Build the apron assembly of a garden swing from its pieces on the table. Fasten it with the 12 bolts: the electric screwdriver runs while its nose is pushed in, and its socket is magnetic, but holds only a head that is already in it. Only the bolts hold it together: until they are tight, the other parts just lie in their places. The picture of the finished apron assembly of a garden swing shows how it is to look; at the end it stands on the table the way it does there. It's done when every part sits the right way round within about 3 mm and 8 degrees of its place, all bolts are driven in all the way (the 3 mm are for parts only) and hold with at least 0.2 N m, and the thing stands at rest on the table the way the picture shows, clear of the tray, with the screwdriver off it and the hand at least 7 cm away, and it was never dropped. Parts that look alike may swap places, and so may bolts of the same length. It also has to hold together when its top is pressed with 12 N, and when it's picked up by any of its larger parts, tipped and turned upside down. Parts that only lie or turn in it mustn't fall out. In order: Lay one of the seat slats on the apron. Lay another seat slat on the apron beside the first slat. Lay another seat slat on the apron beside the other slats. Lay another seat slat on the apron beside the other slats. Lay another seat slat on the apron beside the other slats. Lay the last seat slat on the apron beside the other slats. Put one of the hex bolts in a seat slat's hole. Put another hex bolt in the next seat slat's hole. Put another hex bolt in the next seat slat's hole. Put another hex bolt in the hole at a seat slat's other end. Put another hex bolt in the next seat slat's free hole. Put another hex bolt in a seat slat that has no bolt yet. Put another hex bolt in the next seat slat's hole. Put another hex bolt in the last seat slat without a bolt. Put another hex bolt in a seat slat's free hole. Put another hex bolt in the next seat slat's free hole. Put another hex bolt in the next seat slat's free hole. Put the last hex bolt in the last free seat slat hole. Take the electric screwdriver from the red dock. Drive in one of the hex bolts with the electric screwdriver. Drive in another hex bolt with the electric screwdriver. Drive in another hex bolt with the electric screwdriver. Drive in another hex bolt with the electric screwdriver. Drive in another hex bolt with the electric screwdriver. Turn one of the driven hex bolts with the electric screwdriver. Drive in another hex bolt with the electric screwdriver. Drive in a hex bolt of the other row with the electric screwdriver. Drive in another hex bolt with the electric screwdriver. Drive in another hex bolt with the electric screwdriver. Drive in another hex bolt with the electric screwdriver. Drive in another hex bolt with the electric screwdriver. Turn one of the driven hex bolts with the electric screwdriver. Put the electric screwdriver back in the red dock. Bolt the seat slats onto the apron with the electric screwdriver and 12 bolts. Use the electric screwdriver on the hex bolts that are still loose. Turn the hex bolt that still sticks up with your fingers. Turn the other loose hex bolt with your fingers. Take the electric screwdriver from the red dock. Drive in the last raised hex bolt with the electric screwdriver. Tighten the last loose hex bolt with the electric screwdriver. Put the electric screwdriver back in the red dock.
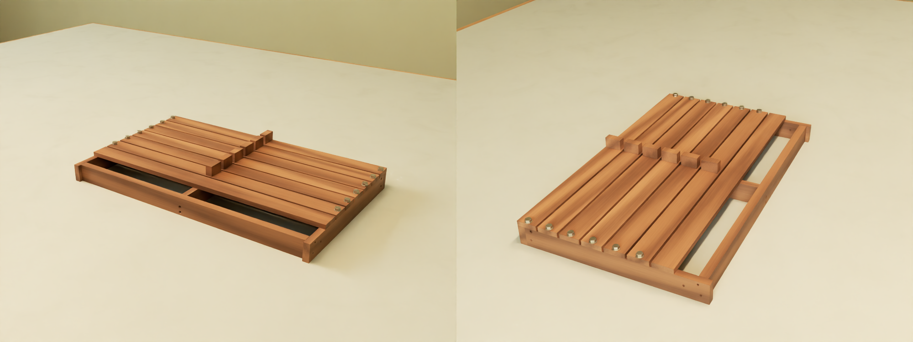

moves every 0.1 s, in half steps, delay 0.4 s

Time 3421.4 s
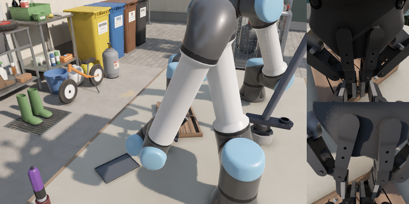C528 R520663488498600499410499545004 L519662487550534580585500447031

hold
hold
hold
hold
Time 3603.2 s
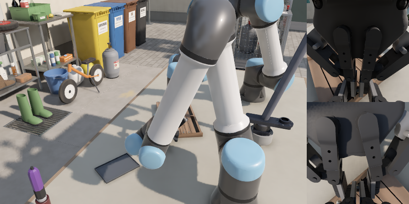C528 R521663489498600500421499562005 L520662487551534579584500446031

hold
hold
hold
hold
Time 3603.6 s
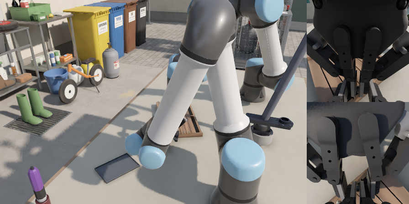C528 R521663489498600500421499562005 L520662487551534579584500446031

hold
hold
hold
hold
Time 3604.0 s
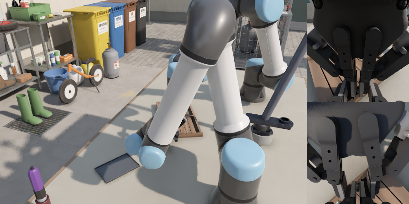C528 R521663489498600500421499561005 L520662487551534579584500446031

hold
hold
hold
L500500500499498498523
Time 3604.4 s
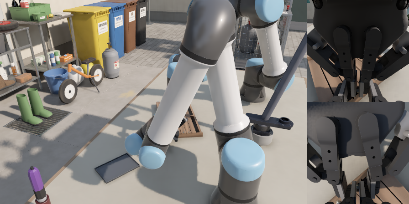C528 R521663489498600500421499562005 L520662487551534579584500446031

hold
hold
hold
hold
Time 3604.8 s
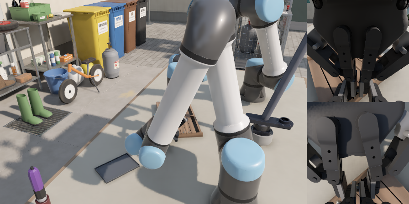C528 R521663489498600499421499561005 L520662487551534579584500446033

hold
hold
hold
hold
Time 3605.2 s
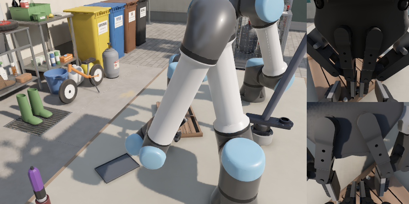C528 R521663489498600500421498562005 L520662487551534579584500446054

hold
hold
hold
hold
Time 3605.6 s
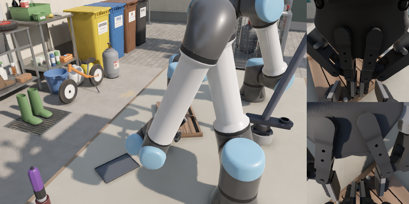C528 R521663489498600500421498562005 L520662487550534579584500446054

hold
hold
hold
hold
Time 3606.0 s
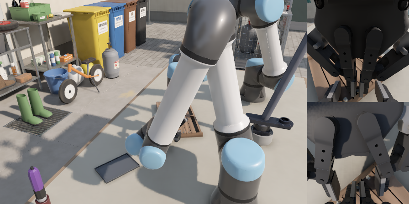C528 R521663489498600500421498562005 L520662487550534579584500446054

hold
L498500501
hold
hold
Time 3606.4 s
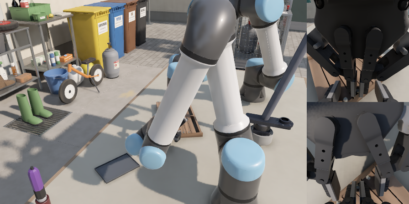C528 R521663489498600500421498562005 L520662487550534579584500446054

R508540502
hold
hold
hold
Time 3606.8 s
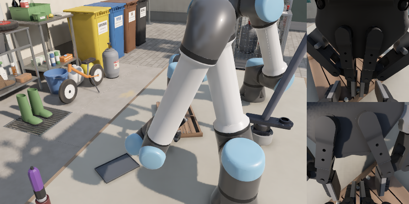C528 R521663489497600499421498562005 L520662488550534579584500446054

hold
hold
hold
hold
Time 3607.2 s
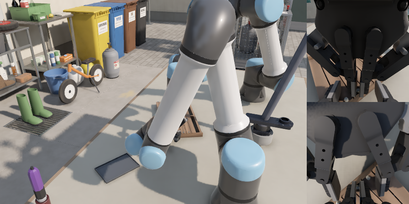C528 R521663489498600499421499562005 L519662487550534579584500446054

L500500500500500500460
L500500500500500500460
L502500499500500500460
L500500500502500499466
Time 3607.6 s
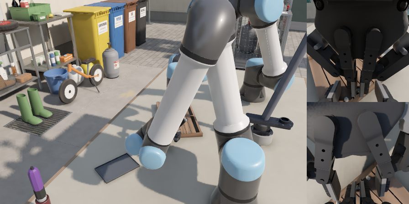C528 R521663489498600499421499562005 L519662487550534579584500446054

hold
hold
hold
hold
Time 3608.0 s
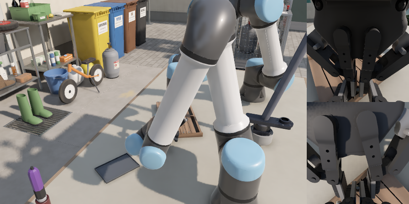C528 R521663489498600499421499562005 L520662487550534579584500446031

hold
R508540502
hold
hold
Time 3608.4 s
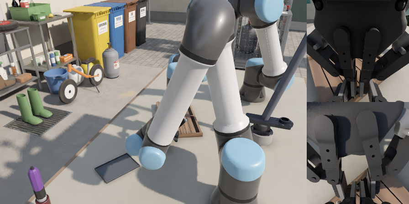C528 R521663489498600499421499562005 L520662487551534579584500446031

hold
hold
hold
hold
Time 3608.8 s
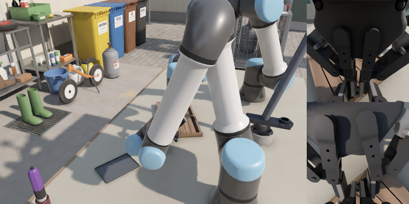C528 R521663489498600499421499562005 L520662487551534579584500446031

hold
hold
hold
hold
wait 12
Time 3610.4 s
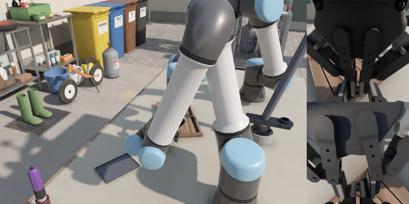C528 R521663489498600499421499562005 L520662487551534579584500446031

hold
hold
hold
hold
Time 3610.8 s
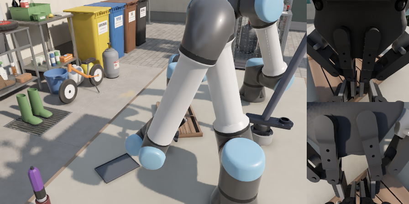C528 R521663489498600499421499562005 L520662487551534579584500446031

hold
hold
hold
hold
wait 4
